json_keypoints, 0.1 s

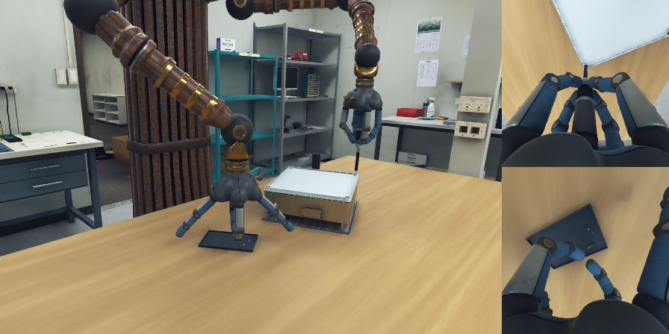R 608 -277 795, 0 0 -100, 80 -60 0, 11, tips 0 -15 163, 146 0 158, 0 15 163, -146 0 157. L 657 280 998, 0 1 -100, -71 -70 0, 22, tips 0 20 178, 21 0 178, 0 -22 178, -21 0 178. Base. Camera 1210 -852 1198, -67 70 -25, 72 69 1
{"right": {"points": [608.3, -276.5, 914.8, 595.9, -267.6, 794.8, 620.5, -286.1, 794.8], "thumb": [0.0, -15.4, 162.9], "index": [145.5, 0.1, 157.7], "middle": [0.0, 15.0, 162.7], "ring": [-145.9, 0.2, 157.4]}, "left": {"points": [657.4, 279.0, 1118.4, 641.9, 265.0, 998.3, 672.1, 294.8, 998.4], "thumb": [0.0, 20.3, 177.7], "index": [20.7, -0.1, 178.0], "middle": [-0.2, -21.7, 177.8], "ring": [-21.3, 0.3, 177.9]}, "base": [0.0, 0.0, 0.000]}

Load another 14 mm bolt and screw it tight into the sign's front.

{"right": {"points": [608.1, -276.7, 914.8, 595.9, -267.7, 794.8, 620.4, -286.1, 794.9], "index": [145.8, 0.1, 157.5], "middle": [0.0, 14.7, 162.9], "ring": [-145.8, 0.2, 157.5]}, "left": {"points": [656.2, 279.2, 1117.0, 646.7, 270.6, 996.9, 666.2, 289.8, 997.1], "thumb": [0.0, -2.8, 163.6], "index": [-13.4, 0.8, 153.9], "middle": [-0.2, 12.3, 153.8], "ring": [13.7, -0.5, 152.9]}, "base": [-0.1, 0.0, 0.000]}
